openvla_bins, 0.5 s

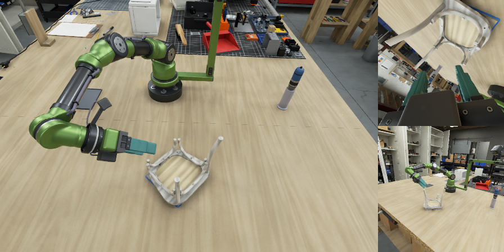R -119 62 557, 76 24 60, -64 14 75, 56. Camera 656, 3 -68 -73

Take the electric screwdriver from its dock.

200 85 157 89 84 92 153
